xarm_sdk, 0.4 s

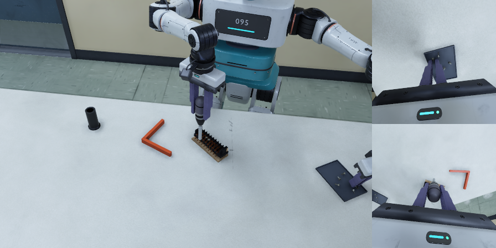R 557 -31 247, 0 1 -100, -36 -93 0, 35. L 486 495 23, -22 -15 -97, 57 -82 0, 10. Base. Camera 1307 172 961, -67 -23 -70, -32 95 0
right.set_servo_cartesian([556.8, -31.3, 246.8, -179.8, 0.3, -20.9])
right.set_gripper_position(235)
left.set_servo_cartesian([486.4, 495.5, 23.0, -179.9, 15.1, 34.4])
left.set_gripper_position(63)
base.move(0.0, 0.0, 0.0)

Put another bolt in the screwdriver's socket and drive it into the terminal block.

right.set_servo_cartesian([556.4, -31.2, 248.0, -179.8, 0.3, -20.9])
right.set_gripper_position(169)
left.set_servo_cartesian([484.7, 494.0, 17.1, -180.0, 15.0, 34.4])
left.set_gripper_position(65)
